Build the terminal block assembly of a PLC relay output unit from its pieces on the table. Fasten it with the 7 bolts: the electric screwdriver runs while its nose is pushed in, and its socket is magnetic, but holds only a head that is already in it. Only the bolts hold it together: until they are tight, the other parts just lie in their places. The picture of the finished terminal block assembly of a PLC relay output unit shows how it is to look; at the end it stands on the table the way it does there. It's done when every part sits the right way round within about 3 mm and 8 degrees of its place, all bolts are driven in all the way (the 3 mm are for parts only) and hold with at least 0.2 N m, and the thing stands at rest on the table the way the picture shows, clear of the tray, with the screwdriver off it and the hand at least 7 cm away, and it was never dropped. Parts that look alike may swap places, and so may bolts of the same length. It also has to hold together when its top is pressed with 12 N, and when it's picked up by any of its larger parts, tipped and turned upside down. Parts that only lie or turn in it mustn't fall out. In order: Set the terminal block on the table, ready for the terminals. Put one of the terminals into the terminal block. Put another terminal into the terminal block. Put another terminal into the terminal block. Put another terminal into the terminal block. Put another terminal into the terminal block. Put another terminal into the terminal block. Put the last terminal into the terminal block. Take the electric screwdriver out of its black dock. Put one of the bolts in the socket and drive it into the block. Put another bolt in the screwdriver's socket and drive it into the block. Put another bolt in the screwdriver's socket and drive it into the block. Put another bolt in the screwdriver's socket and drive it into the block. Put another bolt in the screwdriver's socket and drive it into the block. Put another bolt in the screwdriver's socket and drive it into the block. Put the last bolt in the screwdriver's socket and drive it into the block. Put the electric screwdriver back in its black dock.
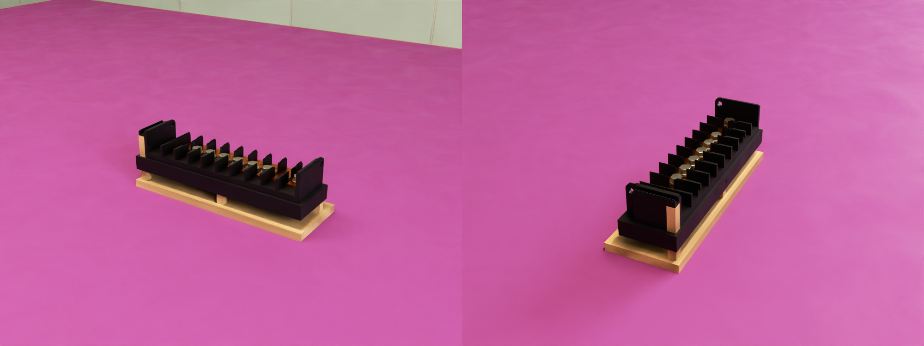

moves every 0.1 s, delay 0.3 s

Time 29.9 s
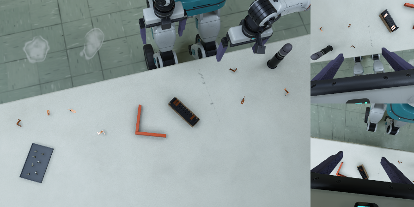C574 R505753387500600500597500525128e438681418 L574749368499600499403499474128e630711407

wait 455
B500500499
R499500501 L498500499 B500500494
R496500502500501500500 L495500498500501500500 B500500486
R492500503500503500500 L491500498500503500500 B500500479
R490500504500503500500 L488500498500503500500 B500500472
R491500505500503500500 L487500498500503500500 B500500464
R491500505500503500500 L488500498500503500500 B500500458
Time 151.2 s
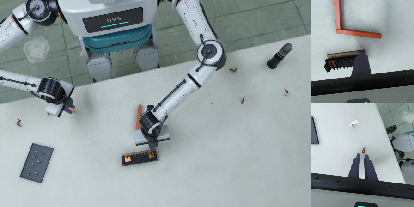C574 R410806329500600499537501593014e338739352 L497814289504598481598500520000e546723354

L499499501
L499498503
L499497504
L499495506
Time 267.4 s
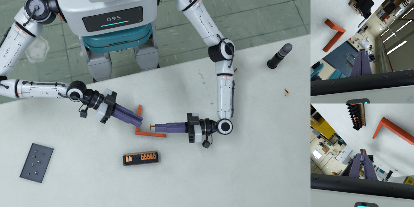C574 R488783311587539468506554584012e356750338 L500790308400504497500441420000e565769381

R505502498
hold
hold
hold
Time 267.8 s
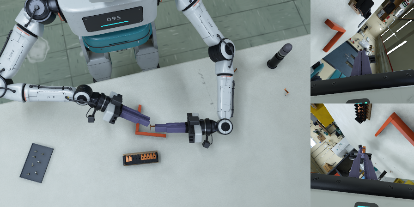C574 R494784311589536471501561579012e360752336 L500790308400504497500441420000e565769381

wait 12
R502500500
R503500500
R504501499
R505501498500499500500
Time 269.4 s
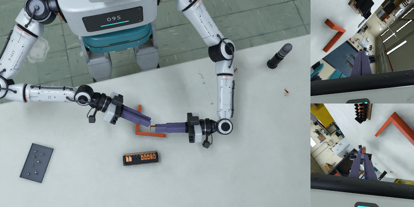C574 R494784311588536471501561579012e361752336 L500790308400504497500441420000e565769381

R506501498
R507502498
R506503499
R505503499
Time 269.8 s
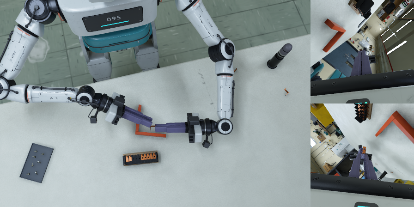C574 R496784310589536471501561579012e363752335 L500790308400504497500441420000e565769381

R504502499
R503501499
hold
hold
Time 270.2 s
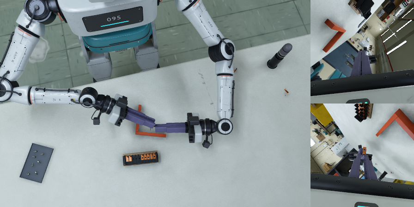C574 R499786310589536472501561579012e365754334 L500790308400504497500441420000e565769381

R500500499
hold
hold
hold
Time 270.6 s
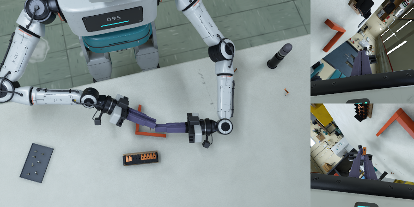C574 R499786309589536471501561579012e365754334 L500790308400504497500441420000e565769381

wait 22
R500500500500500500488
hold
hold
hold
L500500500500500500514
hold
hold
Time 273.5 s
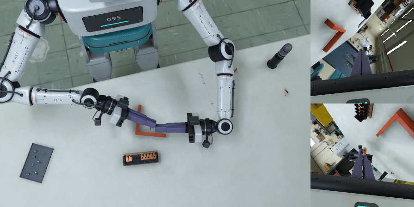C574 R499786309589536471501561579000e366754334 L500790308400504496500441420000e565769381

hold
hold
hold
hold
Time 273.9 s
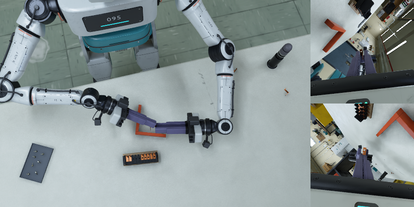C574 R499786309589536471501561579000e366754334 L500790308400504496500441420014e565769381

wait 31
L502500500
L506500500
L513499500e498503501
L520499501
L525502505497500497500
L529503510493501493500
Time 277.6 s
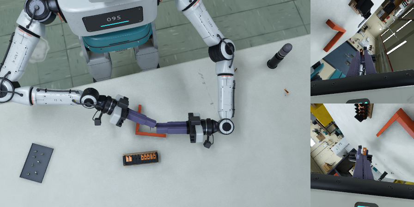C574 R499786309589536471501561579000e366754334 L504790308400504496501440420014e565769381

R499501499498500502500 L531506518488502489500
R498503497496500505500e503489494 L532510524484504485500
R496507494492498511500 L533511528482505482500
R494510490487497516500 L533510531481506480500
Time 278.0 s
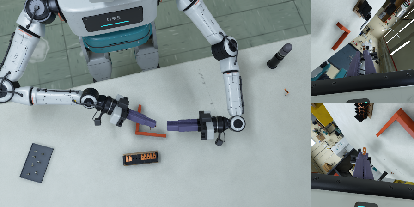C574 R499786309588538471499562578000e366753333 L517792314401517497491430429014e571767386

R491513487484496521500 L534510532480508480500
R489514486483494524500 L535510531481510480500e522478531
R488514485483493526500 L536511531483511480500
R488514486484492527500 L536511532484512480500
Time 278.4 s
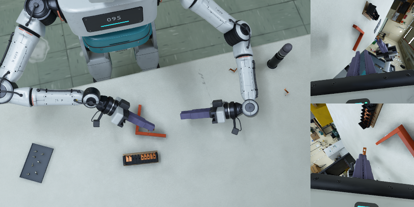C574 R496791304578553466477574563000e370742328 L532797328411545497461420454014e583760400

R487514487485491527500 L537511533484514480500
R486513487486490527500 L537510532485515479500
R486512487487489527500 L537511532487516479500
R486512488488488527500 L538511532488517480500
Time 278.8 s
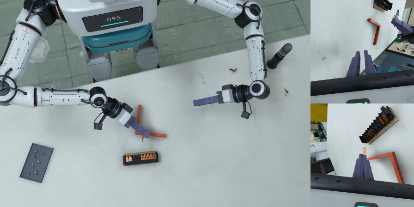C574 R492796299560569460445572542000e381724323 L547802340426567497434427481014e591750415

R486513489490487528500 L538510532489518481500
R486512489491487528500 L538509532491519480500
R486511489492486527500e537481505 L538508532492520480500
R486510490494486527500 L537507532493521480500
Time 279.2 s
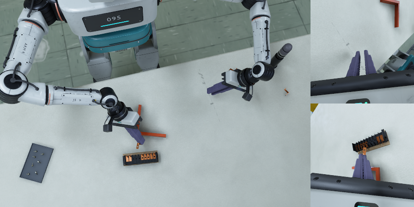C574 R486802294536582455414548516000e395712322 L564806354450587498414451513014e594739429

R489511491496489523500e528499503 L536507531495521481500
R491515493497491517500e517513498 L534507530497521482500
R494516496498494511500 L528505525498518485500
R498512499499497505500 L520503520499514488500
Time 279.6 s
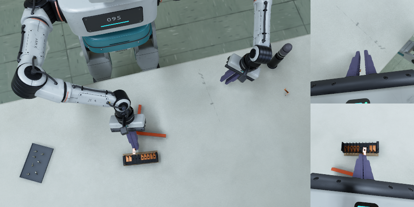C574 R480807289512587451401511495000e410707324 L581810368479598499413481545014e593725441

R500508500 L512502513499508493500
R500504500 L505500505500503497500e498498505
L502500502
R500500500 L501500501500500499500
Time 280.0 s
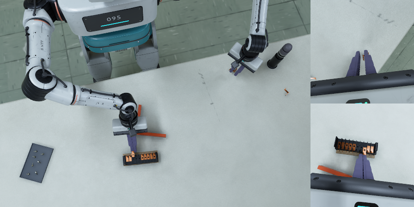C574 R479813288506587451401500488000e413711324 L591811377497600499423498564014e591716447

hold
L500500500500500500500
hold
hold
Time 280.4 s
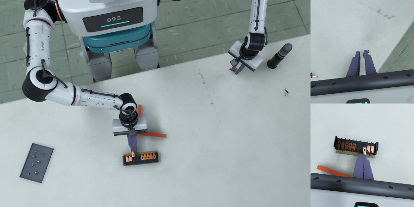C574 R479813288506587451401501489000e413711324 L591811377498600499423499564014e590716448

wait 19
R499501499
R499502498
R499503498
R500504498
R500503498e499506498
R500503499
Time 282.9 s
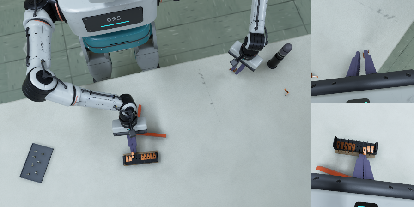C574 R478814288506587451401501489000e413712323 L591811377498600499423499564014e591716448

R500503500e496509498
R501504500
R501503500e497507498
R500503500 Le500500500
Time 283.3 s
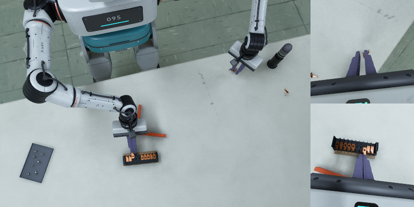C574 R478815287506587451401501489000e412715323 L591811377498600499423499564014e591716448

R500503499
R500502498
hold
R500501499
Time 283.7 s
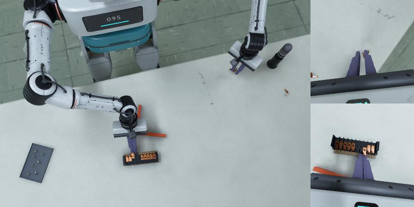C574 R478817287506587451401500489000e411718322 L591811377498600499423499564014e591716448

hold
R500500500500500500514
R500500500500500500507
hold
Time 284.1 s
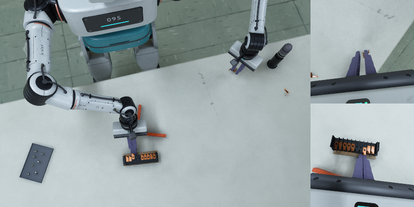C574 R479817286506587451401501489000e411718322 L591811377498600499423499564014e591716448

hold
hold
hold
hold
hold
